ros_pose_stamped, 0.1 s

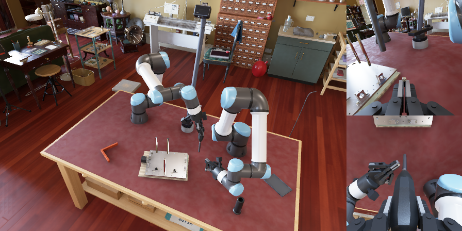R 344 212 337, -11 32 -94, -94 -34 -1, 32. L 363 285 113, -61 -77 -21, -75 64 -16, 2. Camera 1371 488 1252, -72 -33 -61, -42 91 2
right_pose: {position: {x: 0.3437, y: 0.2118, z: 0.3368}, orientation: {x: -0.806, y: 0.567, z: 0.137, w: 0.101}}
right_gripper: {position: 0.0319}
left_pose: {position: {x: 0.3635, y: 0.2852, z: 0.1130}, orientation: {x: 0.280, y: -0.726, z: 0.318, w: 0.541}}
left_gripper: {position: 0.0016}

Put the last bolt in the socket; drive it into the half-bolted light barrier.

right_pose: {position: {x: 0.3438, y: 0.2115, z: 0.3377}, orientation: {x: -0.806, y: 0.567, z: 0.138, w: 0.101}}
right_gripper: {position: 0.0223}
left_pose: {position: {x: 0.3692, y: 0.2604, z: 0.1155}, orientation: {x: 0.304, y: -0.694, z: 0.293, w: 0.583}}
left_gripper: {position: 0.0000}
